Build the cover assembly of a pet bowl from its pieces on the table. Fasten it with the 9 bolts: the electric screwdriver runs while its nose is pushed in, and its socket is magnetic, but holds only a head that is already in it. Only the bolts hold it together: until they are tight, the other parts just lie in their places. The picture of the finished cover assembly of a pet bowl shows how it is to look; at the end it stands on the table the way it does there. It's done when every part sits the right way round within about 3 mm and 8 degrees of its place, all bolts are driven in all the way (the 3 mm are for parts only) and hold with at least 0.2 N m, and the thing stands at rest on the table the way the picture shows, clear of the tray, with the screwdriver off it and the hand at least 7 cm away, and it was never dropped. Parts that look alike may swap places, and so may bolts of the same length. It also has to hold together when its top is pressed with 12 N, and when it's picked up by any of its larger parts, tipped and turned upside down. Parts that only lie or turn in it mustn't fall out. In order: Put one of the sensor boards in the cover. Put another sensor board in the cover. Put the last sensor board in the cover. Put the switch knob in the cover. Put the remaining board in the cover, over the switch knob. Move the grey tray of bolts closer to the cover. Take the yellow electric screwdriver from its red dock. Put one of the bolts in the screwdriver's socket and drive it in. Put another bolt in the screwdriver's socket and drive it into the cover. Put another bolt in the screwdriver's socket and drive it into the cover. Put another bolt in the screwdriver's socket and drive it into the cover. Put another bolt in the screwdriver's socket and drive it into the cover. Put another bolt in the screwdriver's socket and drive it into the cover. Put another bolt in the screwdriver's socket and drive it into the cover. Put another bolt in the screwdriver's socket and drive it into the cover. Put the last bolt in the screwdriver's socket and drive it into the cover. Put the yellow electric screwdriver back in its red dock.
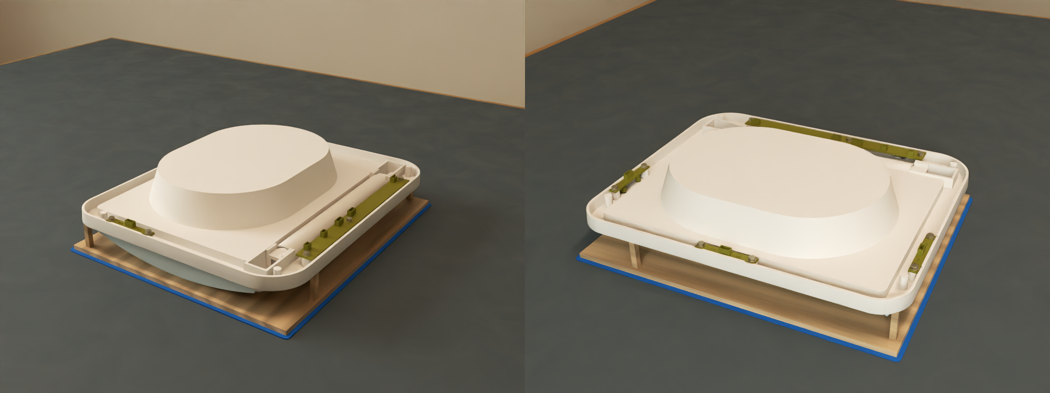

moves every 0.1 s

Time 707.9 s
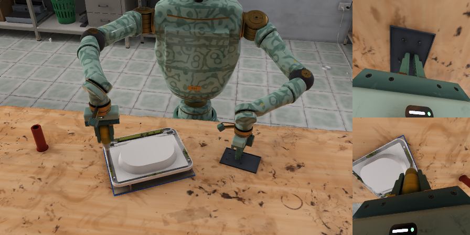C537 R442688470500600500401500486033e425626539 L566731492500600500545500589011e625663531

hold
L500500500
L500500500500500500489
hold
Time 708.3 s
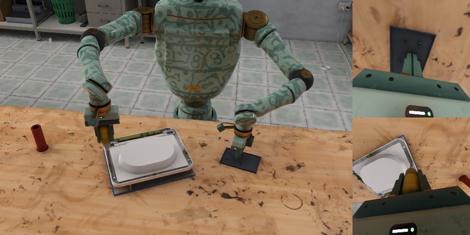C537 R442688470500600500401500486033e425626539 L566731492500600500545500589002e625663531

hold
hold
hold
hold
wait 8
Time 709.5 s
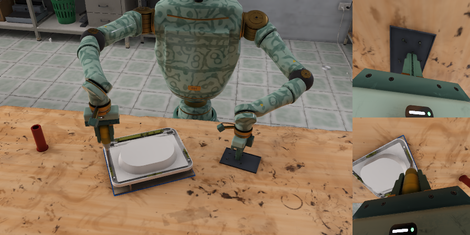C537 R442688470500600500401500486033e425626539 L566731492500600500545500589002e625663531

hold
hold
L500498501
R500497501 L500495501500500501500
R500495501 L498490500501499503500
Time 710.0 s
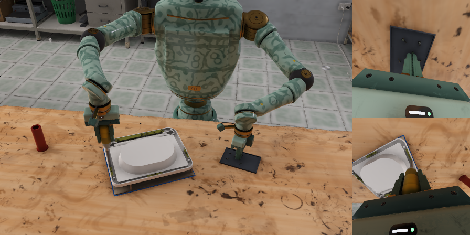C537 R442688470500600500401500486033e424626540 L566730492499600500545500589002e626663532

R501492500 L493484499502497508500
R501489500 L487483498504494514500
R502488500 L480486497506491521500
R505485501500500499500 L474490496508490525500
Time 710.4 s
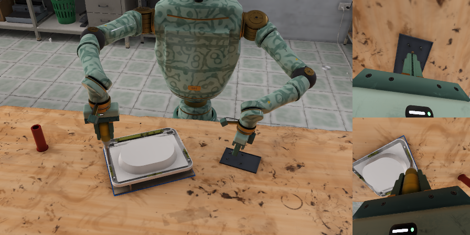C537 R442685469500600500401500486033e425625539 L561724491483599504538503592002e628662533

R511479504500500497500 L471493494508489527500
R518473507500500495500 L469493494508489527500
R526468509499500493500 L469490495507489526500
R533468511499500492500 L472487496506490523500
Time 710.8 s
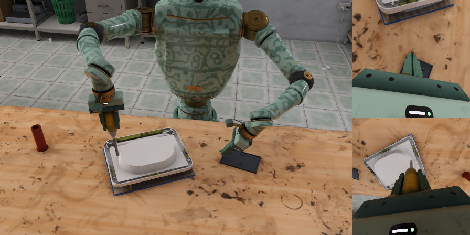C537 R449674472507600499401506486033e424619541 L547720489442581510520502598002e628668536

R538470512499500492500 L479485497504493517500
R542474513500500491500e501485503 L485486499503496511500
R545479514500500491500 L491491501
R547484514499500491500 L496495501
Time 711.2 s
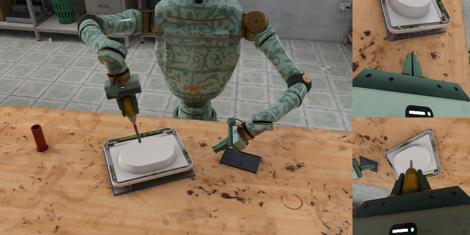C537 R465664476517598498402517486033e424614542 L540716488428569509512500599002e627671537

R549489515499500491500 L499496501
R550496516499500491500
R549502515499500491500
R548507515499500491500
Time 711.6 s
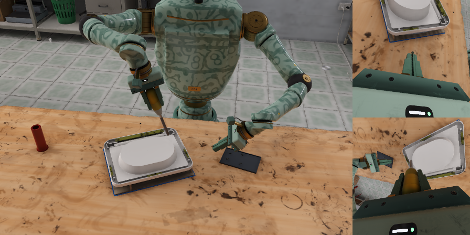C537 R489661483531595496406531485033e425614541 L540715488428569509512500599002e627671537

R547513514499500491500
R545518513499500491500
R543524511499500491500
R539527509499500492500
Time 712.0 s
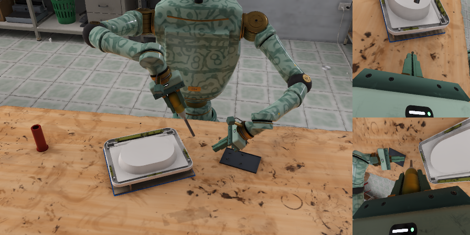C537 R508669488543590495410542485033e429620537 L540715488428569509512500599002e627671537

R532526506499500494500e511517493
R524522504500500495500
R515517502
R508514500
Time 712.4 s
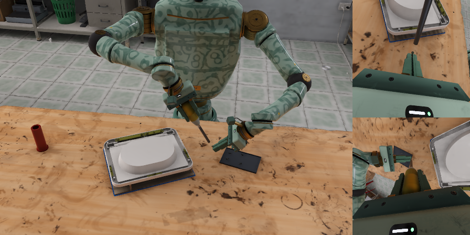C537 R519679490549587495413548485033e433627535 L540715488428569509512500599002e627670537

R505508500
R503504501
hold
L500499500
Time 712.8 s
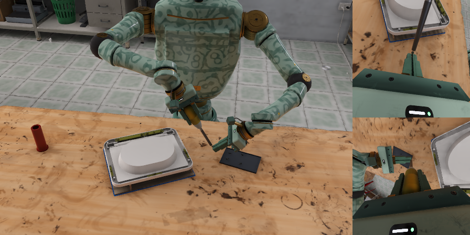C537 R521682490549587495414548485033e434628534 L540715488428569509512500599002e627670537

L500499500
R499499501499500499500
hold
R500498501
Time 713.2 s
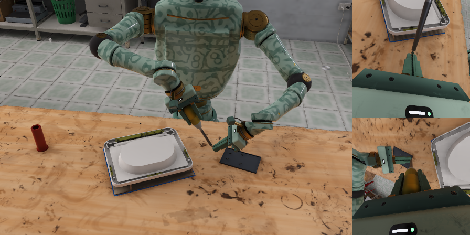C537 R521682490550586494414549484033e434629534 L540715488428569509512500599002e627670537

hold
hold
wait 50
R501499500
R502499500
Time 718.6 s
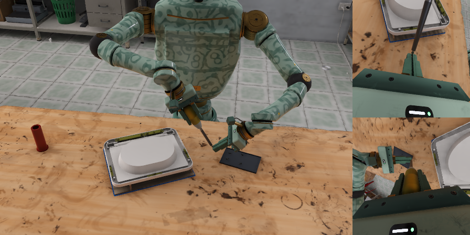C537 R521682490550586494414548484033e434629534 L540715488428569509512500599002e627670537

R502500500
R501500500
R501500500
R501500500
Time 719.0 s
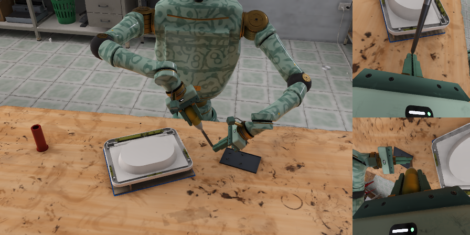C537 R522682489550586494414548484033e435629534 L540715488428569509512500599002e627670537

R501500501
R501500501
R501501501
R502502501
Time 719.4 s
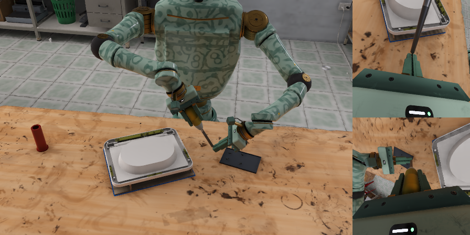C537 R522683489550586494414548484033e435629534 L540715488428569509512500599002e627670537

R502502501
R503503501
R503504501
R502504501
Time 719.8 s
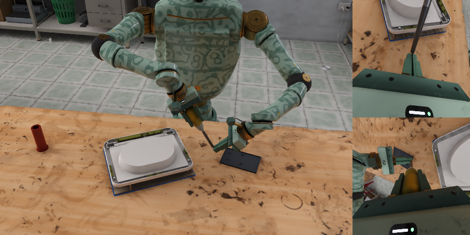C537 R523684489550587494414548484033e436630534 L540715488429570509512500599002e627670537

R502504501
hold
R502503501
R502503501
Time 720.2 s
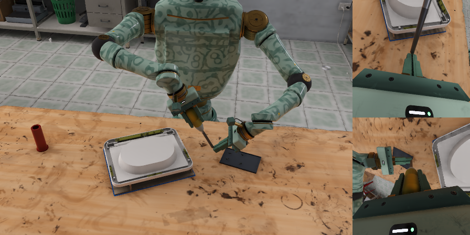C537 R523684489549587494414548484033e436630533 L540715488429570509512500599002e627670537

hold
hold
hold
R502503501
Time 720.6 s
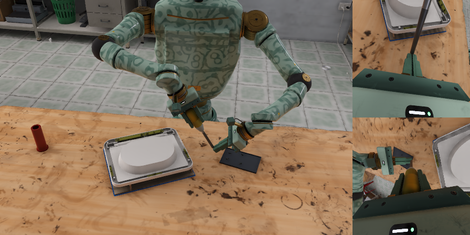C537 R523685489550586494414548484033e436630534 L540715488429570509512500599002e627670537

R501502501
R500500502
R500499502
R500499501500500500500
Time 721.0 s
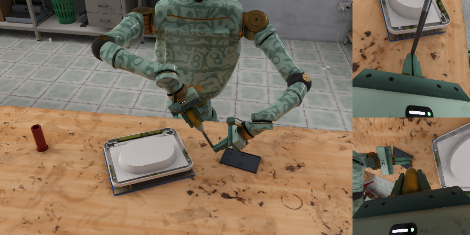C537 R523684490550587494414548484033e436630534 L540715488429569509512500599002e627670537

R500498500
hold
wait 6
R500499501
R500498501 L499499501500500501514
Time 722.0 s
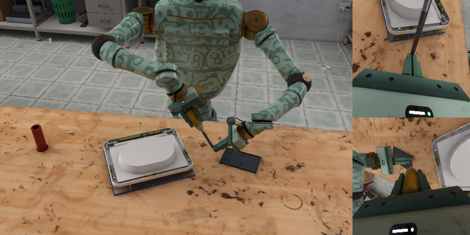C537 R522684489549587494414548484033e436630534 L540715488428569509512500599002e627670537

R499498501 L499499501500500501509
hold
hold
R500498500
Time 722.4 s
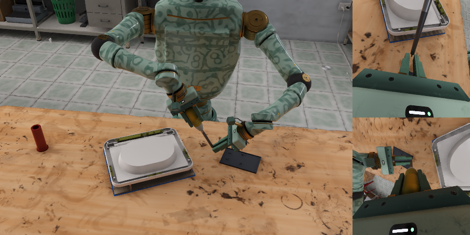C537 R522684490550587494414548484033e435630534 L539715488428568509512500599011e627670537

hold
R500498501
hold
R500497501
R499496501
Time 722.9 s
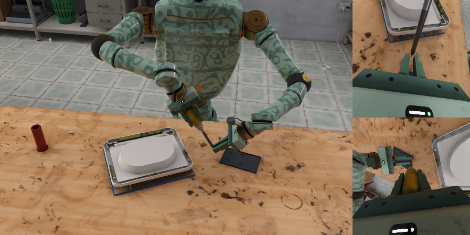C537 R522683490550587494414548484033e435630534 L540715488428568509512500599011e627670537

R498495501
R497494501
R496492501
R496491501
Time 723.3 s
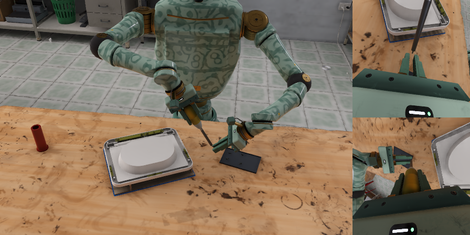C537 R521681490550587494414548484033e434629534 L540715488428568509512500599011e627670537

R496491502
R496493502
R497495501
hold
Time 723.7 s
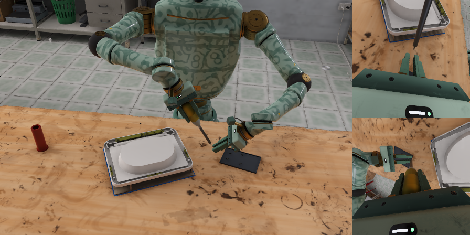C537 R519679490550587494414548484033e433627535 L540715488428568509512500599011e627670537

R500498500
hold
hold
hold
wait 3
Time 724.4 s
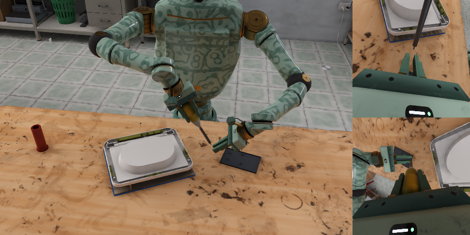C537 R519679490550587494414548484033e433627535 L540715488428568509512500599011e627670537

hold
hold
hold
hold
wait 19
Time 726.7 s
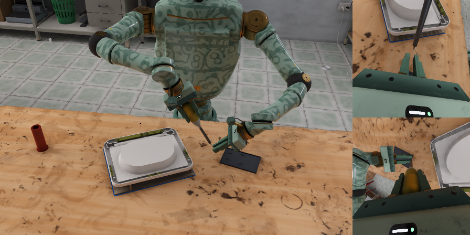C537 R519679490550587494414548484033e433627535 L540715488428568509512500599011e627670537

hold
hold
hold
hold
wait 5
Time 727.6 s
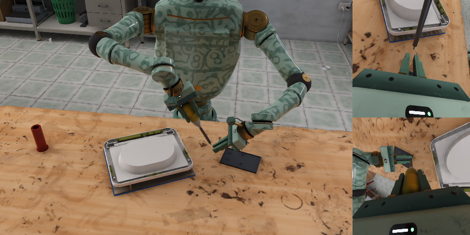C537 R519679490550587494414548484033e433627535 L540715488428568509512500599011e627670537

hold
R498496501 L502498500
R496492501 L505496500499500500500
R490485498500500502500 L507494500497502500500
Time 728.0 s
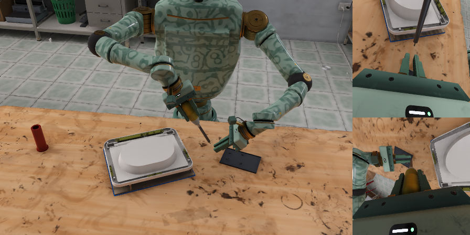C537 R518677490549587494414548484033e432627535 L541714488428569508513501599011e627670537

R482479495500500505500 L508493500494506499500
R473474492500500507500 L508494500489512499500
R466472490500501509500 L506496501485517499500
R462472487500501510500 L504499501482521499500
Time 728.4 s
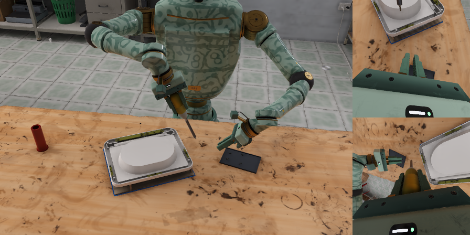C537 R508667486541591494409539485033e430619537 L544712487430571509529516594011e629669538

R460475484500500511500 L503499501481522499500
R458482482500500511500 L503500502481522500500
R457488481500500512500 L503500502481523500503
R455494479500501512500 L503501502482523499500
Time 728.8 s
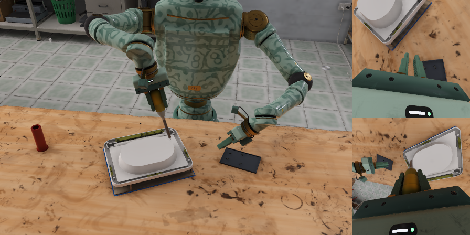C537 R487659477523597494404522485033e431612538 L545712488435575512561543566014e627669537

R453499477500501512500e507494498 L503500501482523499496
R453507478500500512500 L503500501482524500500
R455512479500500512500 L503501502483524500500
R459519481500501512500 L503500502483524500500
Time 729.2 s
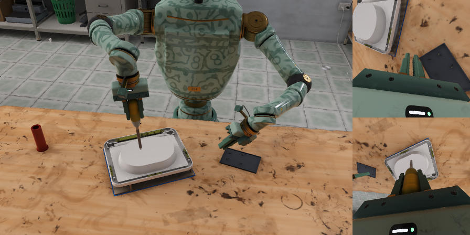C537 R467663468506600495401505486033e434612537 L547712488440579514579555527010e626671536

R462524482500501512500 L503500502483524500500
R466529484500500512500 L503500502483524500500
R471532486500500511500 L503501502484525500500
R479530490499500509500 L503501502485525500500
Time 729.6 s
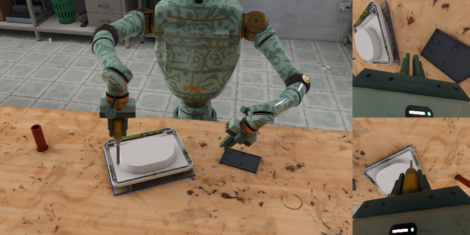C537 R453677461490599496402489486033e439620533 L548713489445582515580557481010e625671536

R485526494499500506500 L503501502484525500500
R492518498 L503501503484525500500
R497511500500500502500 L503501503485525500500
R499504501 L503501502486526500500e493502501
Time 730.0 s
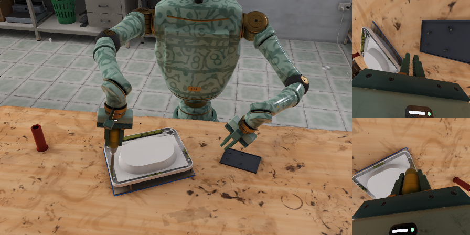C537 R450684460485599495402485486033e440625532 L549713490451586515564547440010e624672536

R500501501 L503502502486526500500
R500499501 L502502502486526500500
L502503502486527500500
L503502501487527500500
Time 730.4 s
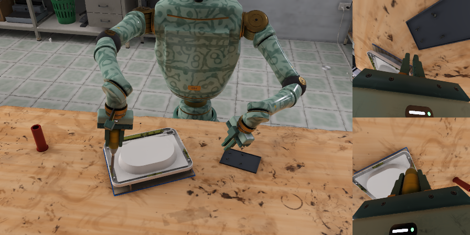C537 R450684459485599495402484486033e441625532 L550715490457589516533532411010e622673536

L503502502487526500500
L503501502487526500500
L502501502488527500500
L502501502489528500500
